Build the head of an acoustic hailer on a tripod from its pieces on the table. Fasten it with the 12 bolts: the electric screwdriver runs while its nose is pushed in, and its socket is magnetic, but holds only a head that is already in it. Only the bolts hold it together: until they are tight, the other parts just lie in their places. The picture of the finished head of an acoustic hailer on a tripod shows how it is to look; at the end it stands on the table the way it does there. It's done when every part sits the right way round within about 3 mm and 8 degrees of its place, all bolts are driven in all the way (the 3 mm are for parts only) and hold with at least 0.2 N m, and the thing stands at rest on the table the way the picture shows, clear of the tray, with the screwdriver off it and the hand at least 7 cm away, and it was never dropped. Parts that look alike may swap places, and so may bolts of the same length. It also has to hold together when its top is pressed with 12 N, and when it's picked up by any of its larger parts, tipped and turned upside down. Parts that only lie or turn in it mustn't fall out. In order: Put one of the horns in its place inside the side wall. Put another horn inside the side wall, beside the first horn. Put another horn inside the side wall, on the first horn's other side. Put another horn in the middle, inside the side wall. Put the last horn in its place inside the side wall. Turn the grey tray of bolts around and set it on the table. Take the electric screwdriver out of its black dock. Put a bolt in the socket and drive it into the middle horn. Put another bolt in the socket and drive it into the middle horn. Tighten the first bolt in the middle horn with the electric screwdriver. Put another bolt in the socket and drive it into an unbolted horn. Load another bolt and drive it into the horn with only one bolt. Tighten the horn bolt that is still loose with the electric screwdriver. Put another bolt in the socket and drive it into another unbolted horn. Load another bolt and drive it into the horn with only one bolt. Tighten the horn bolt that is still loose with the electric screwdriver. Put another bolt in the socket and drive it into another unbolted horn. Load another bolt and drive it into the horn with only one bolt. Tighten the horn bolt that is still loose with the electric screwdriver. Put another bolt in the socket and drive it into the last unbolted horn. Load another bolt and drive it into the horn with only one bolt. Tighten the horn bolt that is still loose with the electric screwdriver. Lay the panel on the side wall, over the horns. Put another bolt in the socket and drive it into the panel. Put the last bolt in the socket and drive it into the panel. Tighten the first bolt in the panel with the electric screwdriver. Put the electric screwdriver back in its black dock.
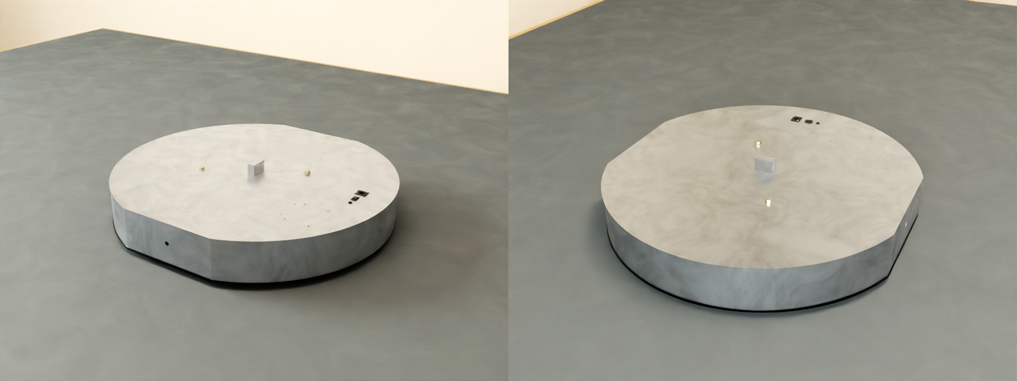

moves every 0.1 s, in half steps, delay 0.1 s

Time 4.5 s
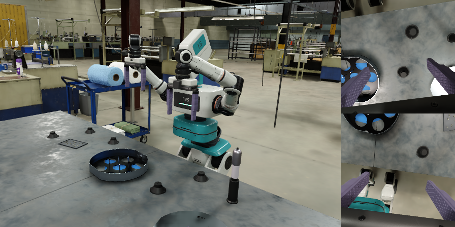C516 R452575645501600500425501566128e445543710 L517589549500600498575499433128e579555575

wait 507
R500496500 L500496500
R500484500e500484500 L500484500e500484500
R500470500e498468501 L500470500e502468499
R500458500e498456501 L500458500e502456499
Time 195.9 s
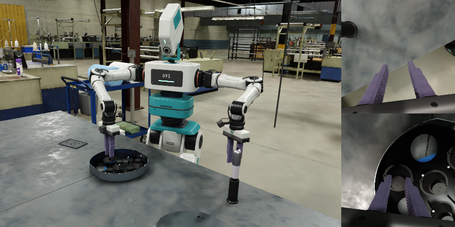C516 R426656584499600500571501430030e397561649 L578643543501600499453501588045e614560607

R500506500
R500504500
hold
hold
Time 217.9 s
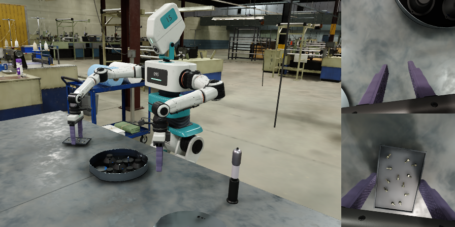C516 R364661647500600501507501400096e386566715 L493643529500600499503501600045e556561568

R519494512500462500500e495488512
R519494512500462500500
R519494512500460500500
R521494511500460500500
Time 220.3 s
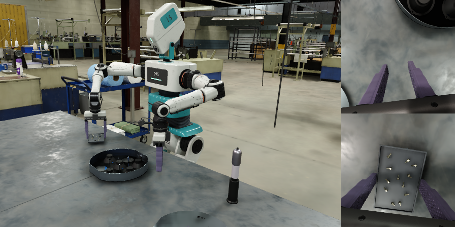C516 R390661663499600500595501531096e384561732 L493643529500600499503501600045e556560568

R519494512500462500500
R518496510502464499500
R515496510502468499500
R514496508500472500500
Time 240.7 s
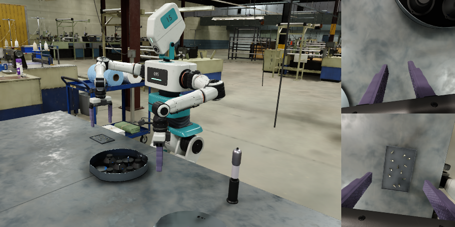C516 R397640668499600500568501573116e384550739 L493643529500600499503501600045e557560568

L525470492500490500500
L538454489500486500500
L549440485500480500500
L556430481500476500500
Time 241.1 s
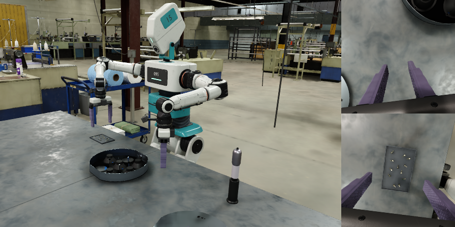C516 R397640668499600500568501573116e384550739 L499635527500600499494501600045e563558570

L559426479500474500500
L564424478502474499500
L564424478502474499500
L563424477499474498500
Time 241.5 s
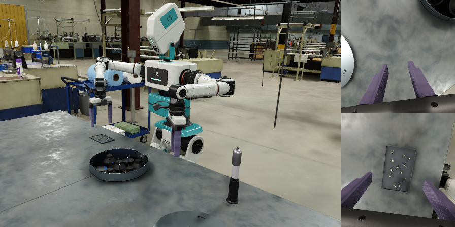C516 R397640668499600500568501573116e384550739 L513618522499600499474500597045e570556573

L564428478499472498500
L568434481502472499505
L575448477502472499500
L581464473501470497512
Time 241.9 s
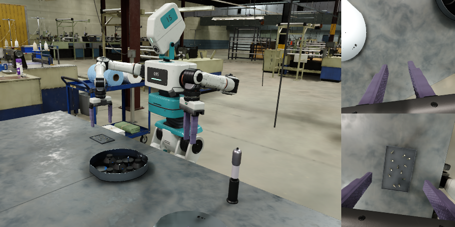C516 R397640668499600500568501573116e384550739 L530602516499600500452500588045e574554575

L587478470499466498500
L588490468499464498515
L592498471499464498500
L595500472499464498505
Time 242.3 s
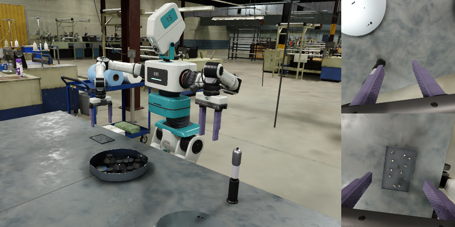C516 R397640668499600500568501573116e384550739 L547598510500600500433500574063e576555576

L589500470499468498500
L576500471499472498500
L556500476499478498500
L539500484499486498500
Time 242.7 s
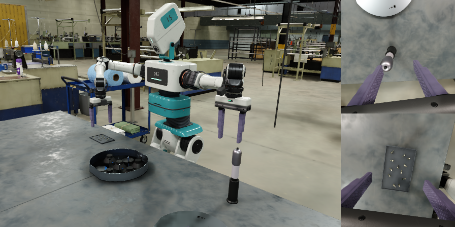C516 R397640668499600500568501573116e384550739 L565598504500600500417500556068e574553575

L522500489498492497500
L509500495499496498505
L502500499499500498500
hold
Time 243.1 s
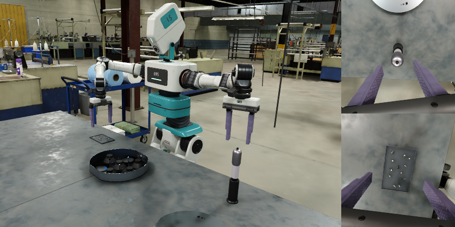C516 R397640668499600500568501573116e384550739 L569598502500600500414501551068e573552575

L500500500500500500497
L500500500500500500500
hold
hold
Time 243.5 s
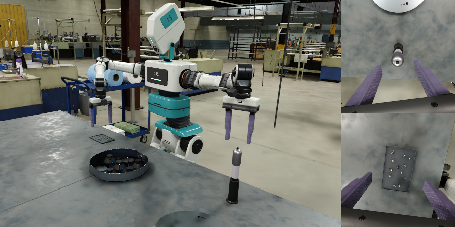C516 R397640668499600500568501573116e384550739 L569598502501600499414501552070e574553575

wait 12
L499506498
L501514497
L501528497
L501542497
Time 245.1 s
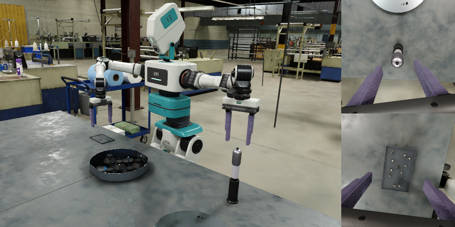C516 R397640668499600500568501573116e384550739 L569601502501600499414501552070e574554575

L501554497
L499562498
L500564500
L498562501
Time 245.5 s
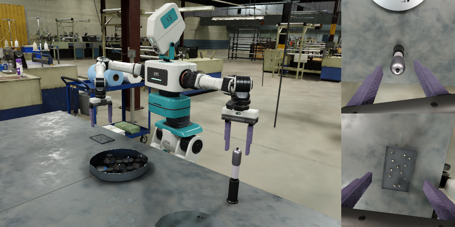C516 R397640668499600500568501573116e384550739 L569613501501600500414501552070e577558576

L498554501
L500546500
L502534499
L502522499
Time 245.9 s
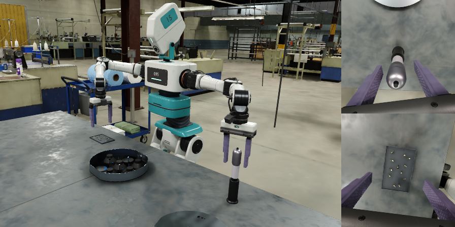C516 R397640668499600500568501573116e384550739 L569625502501600500414501552070e578560577

L501510502
hold
L500500500
L499500498500500500460
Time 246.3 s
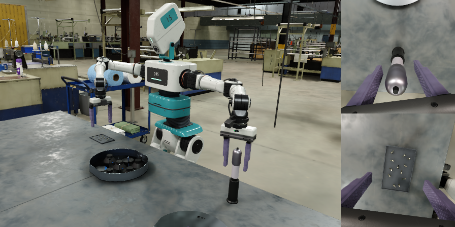C516 R397640668499600500568501573116e384550739 L569627502501600499415501552070e579560577

L499500498500500500460
L500500500500500500460
hold
L500500500500500500460
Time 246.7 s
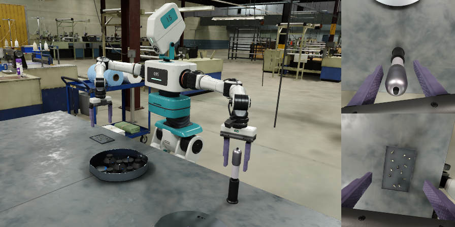C516 R397640668499600500568501573116e384550739 L569627501501600499414501552047e578560577

L500500500500500500464
hold
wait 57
L500496500
L500486500
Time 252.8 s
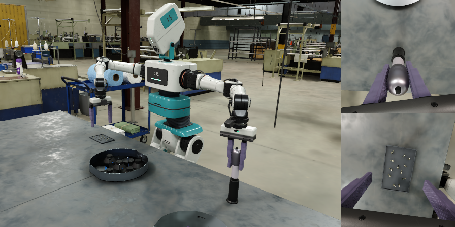C516 R397640668499600500568501573116e384550739 L569627501501600499414502552036e578560577

L500468500
R498500501 L500446500
L500430500
L499416498
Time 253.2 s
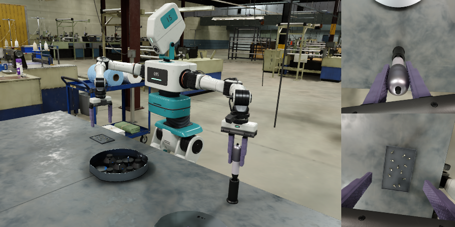C516 R397639668499600500568501573116e384550739 L569618501501600499414501552036e577558576

L499410498
L498416501
L501430502
L502452499
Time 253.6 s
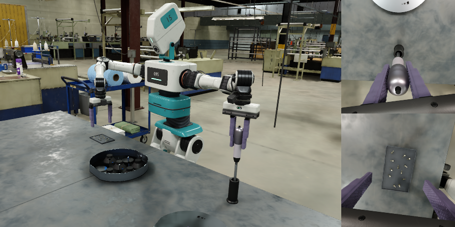C516 R397640668499600500568501573116e384550739 L569600501501600499414501552036e572552574

L500470500
L500486500
hold
hold
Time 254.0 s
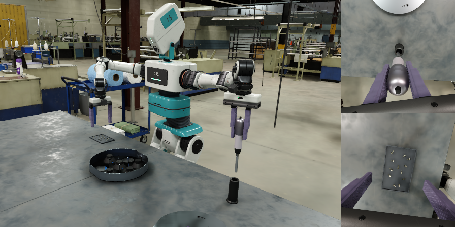C516 R397640668499600500568501573116e384550739 L570595501501600499414501551036e570550573

R500500500
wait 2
R499500503 L496498500 B500500494
R497500514500502500500 L475498494500504500500 B500500479
R491500536500508500500 L441496484500508500500 B500500462
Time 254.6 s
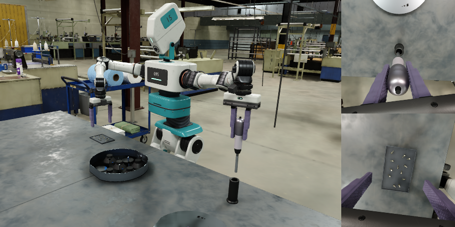C516 R397639670499600500569501572116e386550743 L567595500501600499415501553036e566550571

R487502549500512500500 L413494479500512500500 B500500451
R491502543499510498500 L420494487499512498500 B500500450
R498500520 B500500460
R503498489500498500500 L522498501498496501500 B500500478
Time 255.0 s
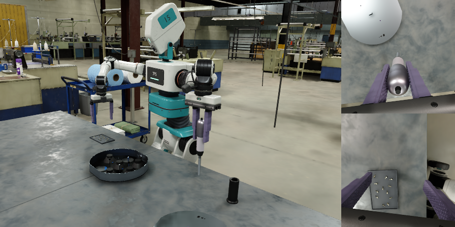C516 R393640695500600499583500556116e396551769 L522595493502600499429502570036e536548563

R505498462501492502500 L572500504499490503500
R505498450501488502500 L589500505501488502500
R503500461500490500500 L570498508501490502500
R499502482 L532496507
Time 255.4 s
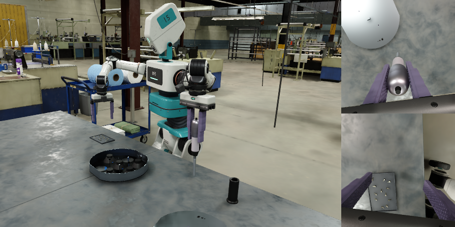C516 R394639690499600500581501559116e394551761 L531595493501600499426501567036e546550564

R500500496500498500500 L509496504
L504498502
R499500498
hold
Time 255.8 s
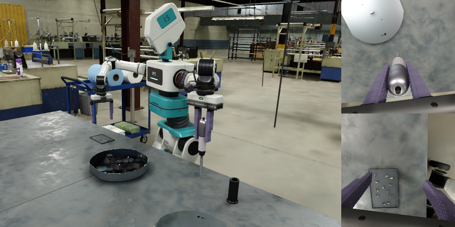C516 R394639688499600500580501560116e393551760 L534595494501600499425501566036e547551565

hold
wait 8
R500500500500500500496
R500502500500494500500
R499504498500482500485
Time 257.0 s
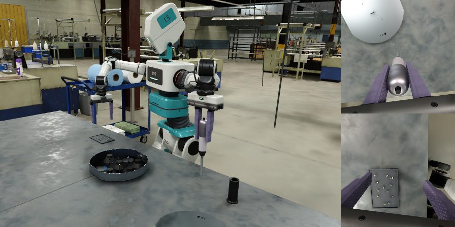C516 R393640688499600500579501561116e393551760 L534595494501600499425501566036e547551565

R497506495501466502500
R495510491501448502479
R496514489501432502500
R496518486501420502485
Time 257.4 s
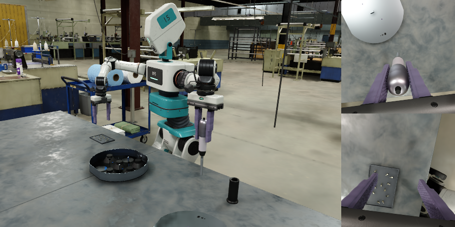C516 R393641687498600500557501582085e393552758 L534595494501600499425501566036e547551565

R495518484502412503500e498504480
R495518484500410504484 Le500500500
R494518482499412503500
R495518484499412503484
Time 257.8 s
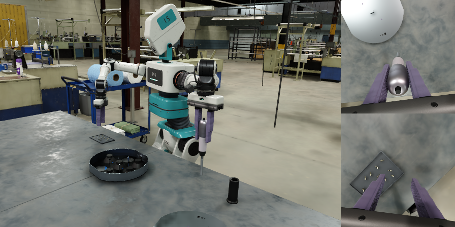C516 R391646684496600499486500599053e392553754 L534595493501600499425501566036e547551565

R495522484499410503500
R494518482498410504485
R496518481497410502500
R495518484497412502490
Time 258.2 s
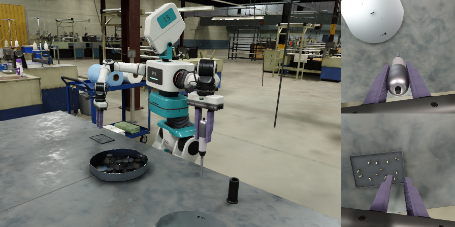C516 R389650681496600496432500574022e392556753 L534595494501600499425501566036e547551565

R494522485497420502500
R496528489498432501497
R497530490498450501500e498510489
R499530494498468501500
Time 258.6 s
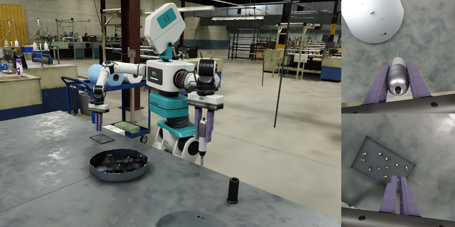C516 R387655677499600492404501526008e391559751 L534595494501600499425501566036e547551565

R500526496498482501500
R502522499
R500512500
hold
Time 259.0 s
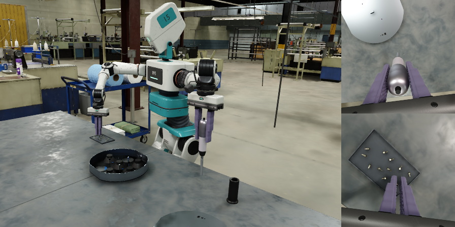C516 R387661677499600492401501515008e391561750 L534595494501600499425501566036e548551565

hold
hold
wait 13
R501504502
R500506500
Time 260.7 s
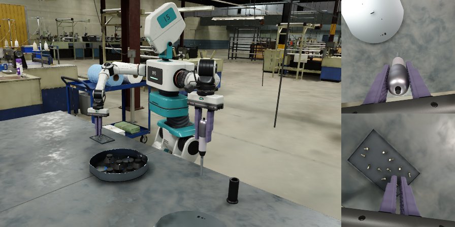C516 R387661677499600492401500515008e391562750 L534595494501600499425501566036e547551565

R502510499
R502514499
R502516499
R500512500
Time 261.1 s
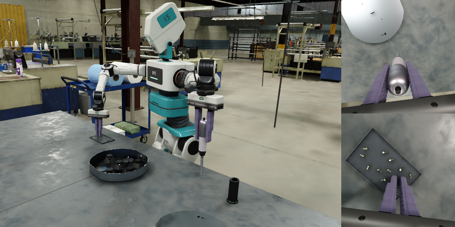C516 R388664676499600492401501515008e391563749 L534595494501600499425501566036e547551565

R500506500
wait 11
R500506500500500500497
hold
hold
